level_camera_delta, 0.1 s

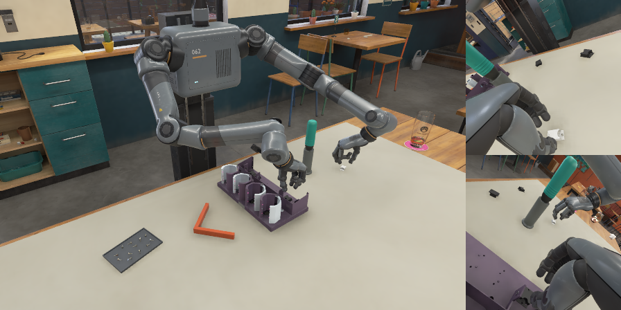R 188 653 884, 0 100 0, 80 0 61, 23, tips 17 27 123, 25 66 125, 6 66 125, -13 40 67. L 454 686 1104, 2 100 6, 98 -1 -22, 27, tips 17 -25 124, 25 -68 125, 6 -68 125, -13 -40 67. Base. Camera 731, -1 51 86, 100 1 0

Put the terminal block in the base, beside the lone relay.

R500500500500500500501t500500500i500500500m500500500r500501500 L500500499497530501499t500500500i500500500m500500499r500501500 B500500500
